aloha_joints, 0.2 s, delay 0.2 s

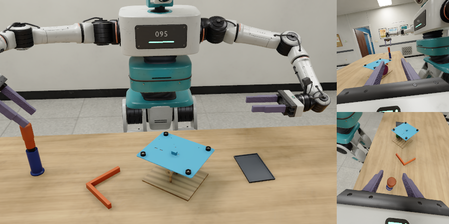R joints 103 71 -101 57 -48 102 81, 452 -458 992, 0 64 -77, 100 0 0, 70. L joints 56 78 -84 75 -1 93 -119, 381 317 962, -1 -100 2, -100 1 0, 60. Torso joints 325. Base. Camera 1355 -82 1503, -86 8 -50, 9 100 0
[0.971, 1.359, -1.473, 1.312, -0.010, 1.629, -2.070, 0.47, 1.796, 1.240, -1.765, 0.991, -0.837, 1.774, 1.407, 0.55, 0.325, 0.000, 0.000, 0.000]

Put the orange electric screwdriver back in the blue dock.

[0.971, 1.359, -1.473, 1.312, -0.010, 1.629, -2.070, 0.47, 1.814, 1.230, -1.755, 0.973, -0.842, 1.803, 1.419, 0.55, 0.325, 0.000, 0.000, 0.000]
